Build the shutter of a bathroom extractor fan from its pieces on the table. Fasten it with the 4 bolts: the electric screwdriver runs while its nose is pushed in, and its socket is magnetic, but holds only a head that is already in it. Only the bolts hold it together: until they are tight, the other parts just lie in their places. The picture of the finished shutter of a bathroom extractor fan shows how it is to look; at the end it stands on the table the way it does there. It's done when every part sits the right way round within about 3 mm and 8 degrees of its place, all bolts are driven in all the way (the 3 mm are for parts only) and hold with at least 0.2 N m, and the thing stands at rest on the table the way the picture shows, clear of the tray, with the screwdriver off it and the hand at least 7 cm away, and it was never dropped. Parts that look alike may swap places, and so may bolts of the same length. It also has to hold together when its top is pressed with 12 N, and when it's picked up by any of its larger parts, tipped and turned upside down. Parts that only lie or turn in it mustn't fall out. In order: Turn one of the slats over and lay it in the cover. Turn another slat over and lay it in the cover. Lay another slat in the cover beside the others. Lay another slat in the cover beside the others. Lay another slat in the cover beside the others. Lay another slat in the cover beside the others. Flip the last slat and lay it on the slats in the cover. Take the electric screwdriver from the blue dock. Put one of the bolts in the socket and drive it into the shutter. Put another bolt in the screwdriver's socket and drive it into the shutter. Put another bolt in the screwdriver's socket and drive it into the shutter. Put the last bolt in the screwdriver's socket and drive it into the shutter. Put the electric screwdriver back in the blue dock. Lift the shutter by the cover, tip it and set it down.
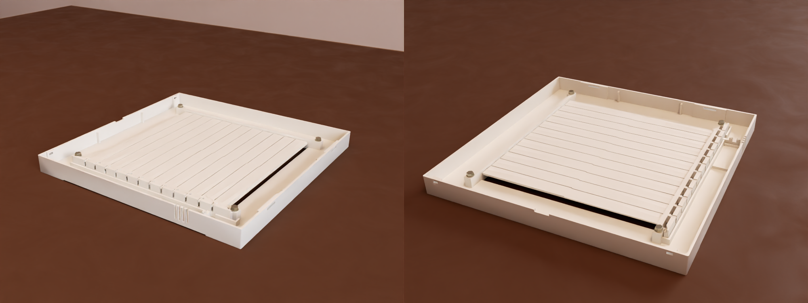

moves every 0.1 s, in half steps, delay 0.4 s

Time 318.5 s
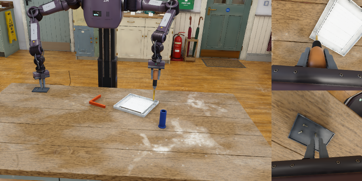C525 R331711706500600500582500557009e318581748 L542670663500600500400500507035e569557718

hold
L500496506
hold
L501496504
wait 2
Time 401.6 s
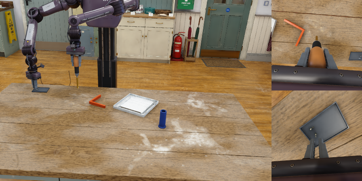C525 R318712702500600501587501451009e319582749 L409650660499600500400499507035e477555679

hold
hold
hold
hold
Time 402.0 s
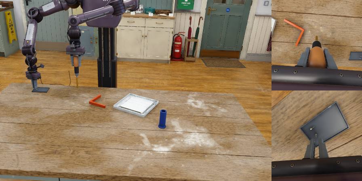C525 R318712702500600501587500451009e319582749 L408650660499600500400499507035e476555679

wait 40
R501502501491500506500
R499508501476500513500
R500510503467500518500
R500508503467502518500
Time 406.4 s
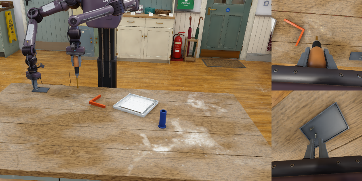C525 R318712702500600501587501451009e319583749 L408649660499600500400499507035e476555679

R500506503474502514500
R500506503487500507500
R501506501494500503503
R501502501497500500503
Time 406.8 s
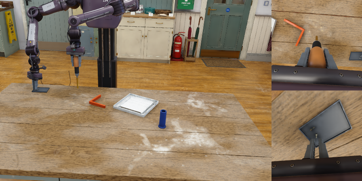C525 R317714702492599486587501451009e318581753 L408649660499600500400499507035e477555679

R501498501500500500503
R501496501500500500503
R503498503500500500503
R503498503500500500494
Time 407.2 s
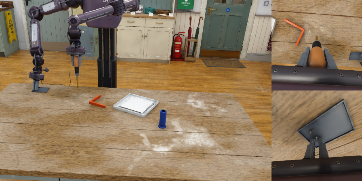C525 R317716702485596475587500450009e318582755 L408649660499600500400499507035e476555679

hold
hold
hold
hold
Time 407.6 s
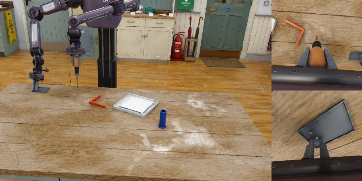C525 R317716702486596475587500450012e318582756 L408649660499600500400499507035e477555679

R501498504504500499500
R503500506513500493500
R504500507520500489500
R503500506524500487500
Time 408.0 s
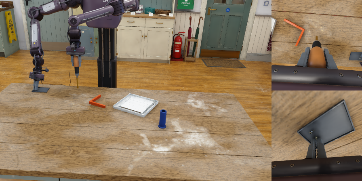C525 R317716702486596475587500450003e318582756 L408649660499600500400499507035e477555679

R504500504524500487500
R504498501521500487500
R504498504516500490500
R503498506
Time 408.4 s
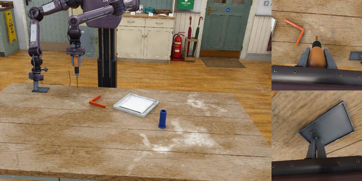C525 R317716703490598483587500450003e318582754 L408649660499600500400499507035e477555679

R506500506501500499500
R504500504
R500500503501500501495
hold
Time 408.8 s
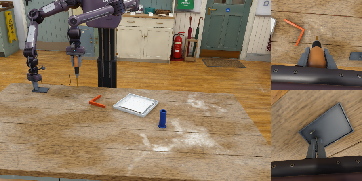C525 R317716704499600499587500450003e320585749 L408649660499600500400499507035e477555679

R501498501500500500500
hold
hold
hold
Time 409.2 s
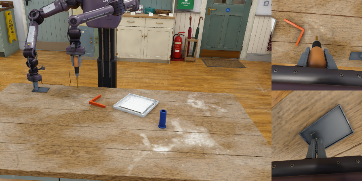C525 R318717704500600500587500450003e320586749 L408649660499600500400499507035e477555679

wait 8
R501492501
R501468501
R504444499497492500500
R511440492496468499500
R518452487493446499500
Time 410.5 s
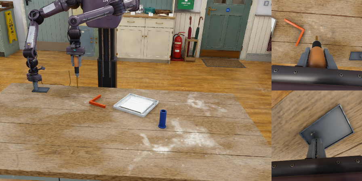C525 R318717704500600500587500450002e320586749 L408649660499600500400499507035e477555679

R523472483490434499500
R526488480489428500500
R526494478487426501500
R526496480486426503500
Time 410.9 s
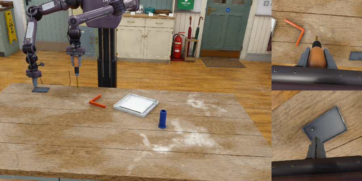C525 R318707703500600499592499460002e317579752 L408649660499600500400499507035e477555679

R526494480484426504500
R526494480484426507500
R524494479483426508500
R524494479484426510500e500500489
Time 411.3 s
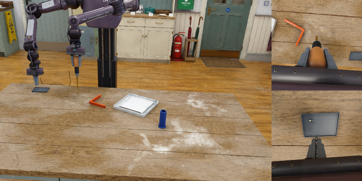C525 R324704698503600491599498514002e316576753 L408649660499600500400499507035e477555679

R524494479483426511500
R526494478482428513500
R524496482483428514500
R526494480481428515500
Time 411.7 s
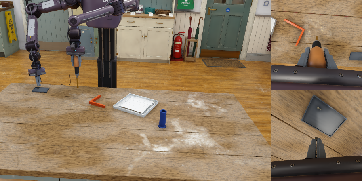C525 R329703693507598482576506565002e316575753 L408649660499600500400499507035e477555679

R526494480481428518500
R526494480480428520500
R524494479480428520500
R524494479480430520500
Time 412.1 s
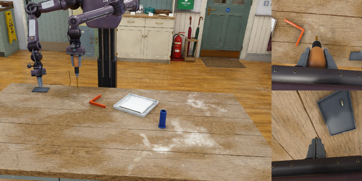C525 R334702688510596475528522594002e316575751 L408649660499600500400499507035e477555679

R526494480480430522500
R526494480477432525500
R526494480477432525500
R526494480476432527500
